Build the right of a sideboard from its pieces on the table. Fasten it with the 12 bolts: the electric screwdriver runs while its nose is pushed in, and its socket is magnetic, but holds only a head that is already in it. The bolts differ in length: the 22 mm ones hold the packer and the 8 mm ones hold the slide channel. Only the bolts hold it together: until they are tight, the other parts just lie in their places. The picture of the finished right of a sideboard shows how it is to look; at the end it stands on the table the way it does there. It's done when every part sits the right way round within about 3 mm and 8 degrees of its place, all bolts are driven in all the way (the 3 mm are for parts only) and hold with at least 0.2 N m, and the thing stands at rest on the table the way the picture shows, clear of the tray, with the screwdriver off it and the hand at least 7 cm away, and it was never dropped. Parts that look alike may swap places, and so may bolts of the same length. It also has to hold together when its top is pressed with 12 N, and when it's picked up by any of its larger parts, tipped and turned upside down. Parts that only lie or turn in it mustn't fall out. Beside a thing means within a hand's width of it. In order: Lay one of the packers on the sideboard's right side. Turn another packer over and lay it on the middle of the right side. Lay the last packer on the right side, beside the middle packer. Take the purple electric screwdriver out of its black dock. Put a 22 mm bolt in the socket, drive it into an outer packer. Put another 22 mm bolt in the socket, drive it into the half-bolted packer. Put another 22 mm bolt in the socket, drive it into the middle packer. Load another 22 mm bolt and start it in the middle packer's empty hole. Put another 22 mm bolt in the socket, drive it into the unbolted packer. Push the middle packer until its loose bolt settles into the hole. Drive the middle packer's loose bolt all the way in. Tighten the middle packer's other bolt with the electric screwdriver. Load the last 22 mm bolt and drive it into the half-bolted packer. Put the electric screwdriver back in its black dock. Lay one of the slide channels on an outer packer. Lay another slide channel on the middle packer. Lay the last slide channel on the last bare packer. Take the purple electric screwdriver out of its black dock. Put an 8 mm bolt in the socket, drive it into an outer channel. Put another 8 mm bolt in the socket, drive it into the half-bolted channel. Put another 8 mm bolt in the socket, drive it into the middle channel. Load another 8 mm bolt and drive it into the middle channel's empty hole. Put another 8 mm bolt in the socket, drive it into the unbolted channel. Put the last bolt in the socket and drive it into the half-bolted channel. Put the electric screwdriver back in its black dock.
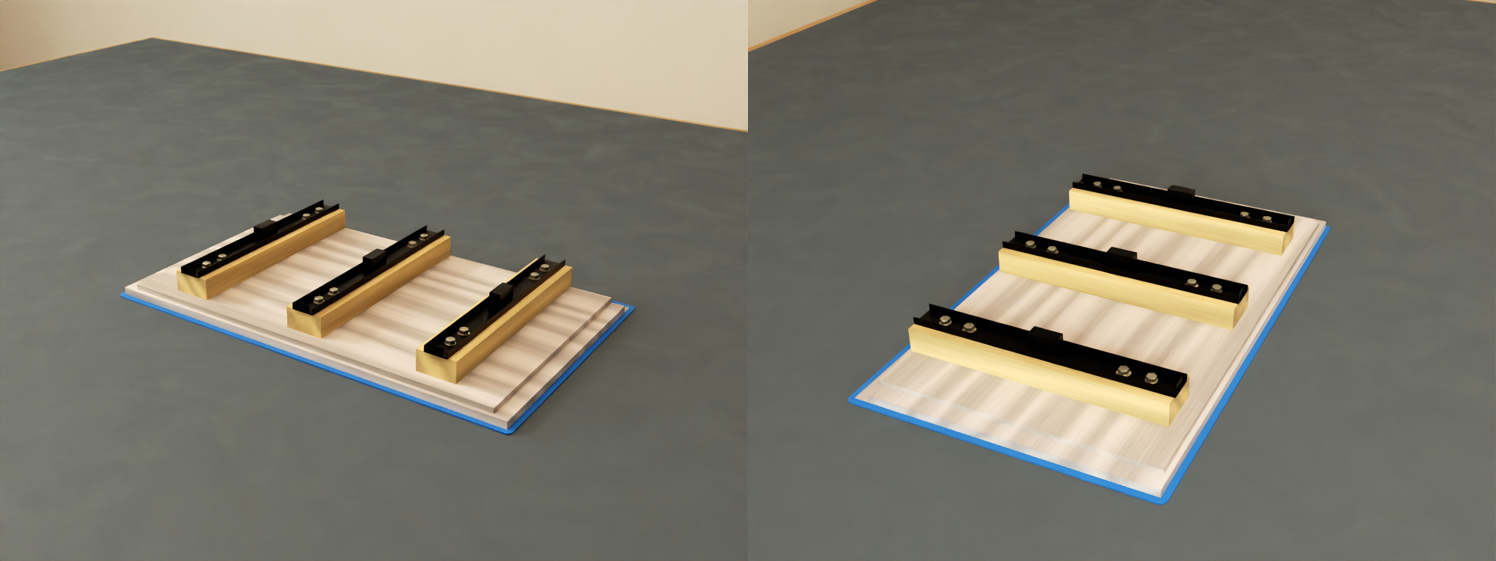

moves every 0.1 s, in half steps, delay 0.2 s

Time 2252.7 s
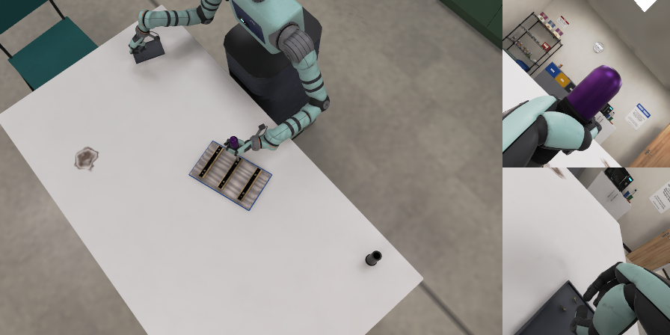C570 R339969571500600500411500455002t515529591i515551592m505536562e419954613 L448930434409489539538508592000t530448587i516471566m505474563e549950491

L499504503
hold
L501504502
L501504502
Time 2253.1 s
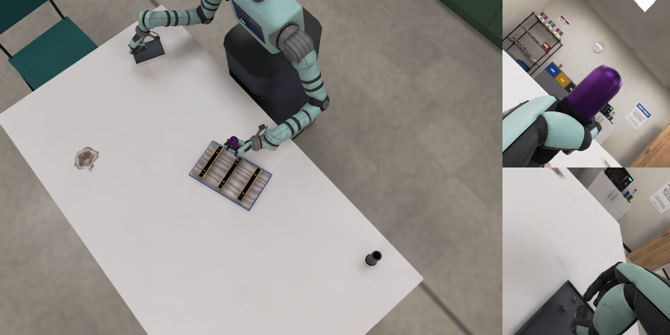C570 R339969571500600500411500455002t515529591i515551592m505536562e419954613 L448931434409489539538508592000t530448587i516471566m505474563e549950491

L501504502503500505500
hold
L498506501
hold
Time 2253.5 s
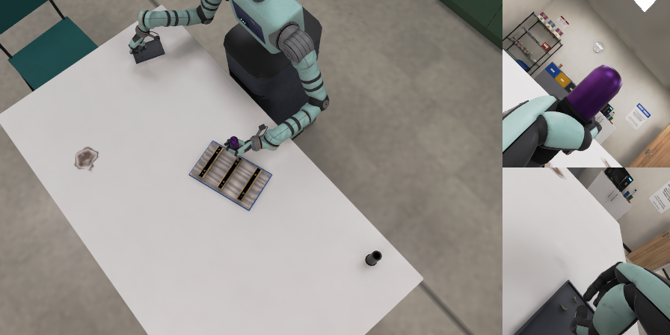C570 R339969571500600500411500455002t515529591i515551592m505536562e419954613 L448931434409489539538508592000t530448587i516471566m505474563e549951491

hold
L501504502
hold
L501504502
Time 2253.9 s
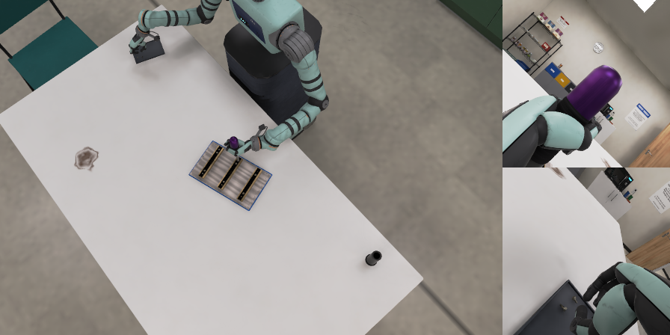C570 R339969571500600500411500455002t515529591i515551592m505536562e419954613 L448931434409489539538508592000t530448587i516471566m505474563e548951491

hold
Lm500487483
L501504502
hold
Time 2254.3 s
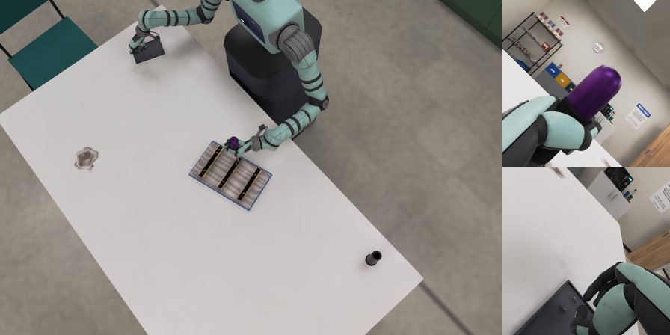C570 R339969571500600500411500455002t515529591i515551592m505536562e419954613 L448931434409489539538508592000t530448587i516471566m505474563e548951491

hold
L500504500
hold
L499504503
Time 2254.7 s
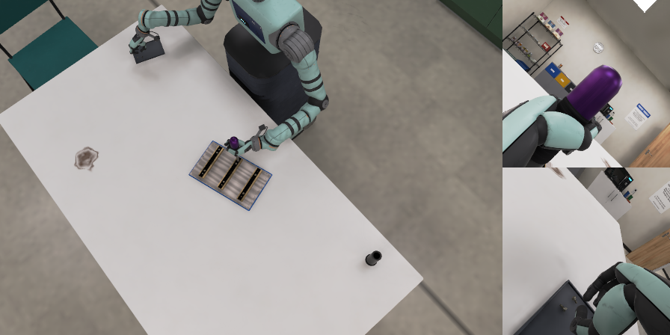C570 R339969571500600500411500455002t515529591i515551592m505536562e419954613 L448931434409489539538508592000t530448587i516471566m505474563e548951492

hold
L501506502
hold
hold
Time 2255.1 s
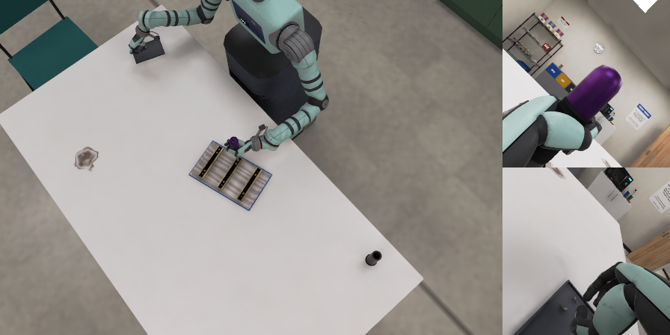C570 R339969571500600500411500455002t515529591i515551592m505536562e419954613 L448932434408489539538508592000t530448587i516471566m505474563e548951492

L498504501
hold
hold
L501504502
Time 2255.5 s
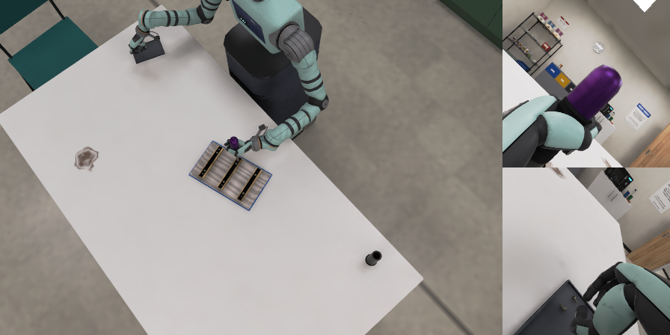C570 R339969571500600500411500455002t515529591i515551592m505536562e419954613 L448932434409489539538508592000t530448587i516471566m505474563e548951491

hold
hold
hold
hold
